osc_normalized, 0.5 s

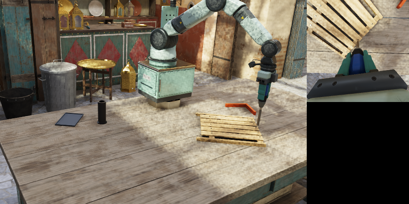R 536 161 188, 0 0 -100, -21 98 0, 32. Camera 1391 -1048 645, -77 54 -35, 56 83 4

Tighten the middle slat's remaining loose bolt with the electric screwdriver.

[-0.034, 0.000, -0.038, 0.000, 0.000, 0.000, 0.52]
